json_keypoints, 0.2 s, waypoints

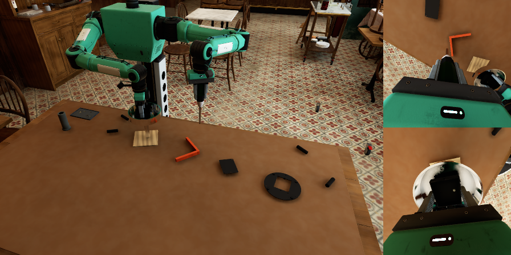R 512 241 177, 0 0 -100, -92 -38 0, 65. L 507 542 313, 1 1 -100, 45 -89 0, 33. Base. Camera 1479 798 864, -77 -24 -59, -29 96 0
{"right": {"points": [512.1, 240.5, 297.5, 551.5, 257.0, 177.5, 472.8, 224.3, 177.4]}, "left": {"points": [505.8, 540.9, 432.9, 518.4, 518.6, 312.8, 494.6, 565.3, 313.0]}, "base": [0.0, 0.0, 0.000]}

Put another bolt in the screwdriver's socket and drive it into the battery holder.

{"right": {"points": [512.9, 238.9, 295.4, 547.7, 253.3, 175.4, 477.9, 224.7, 175.4]}, "left": {"points": [506.2, 541.6, 433.5, 511.7, 533.6, 313.5, 502.6, 551.4, 313.5]}, "base": [0.0, 0.7, 0.000]}
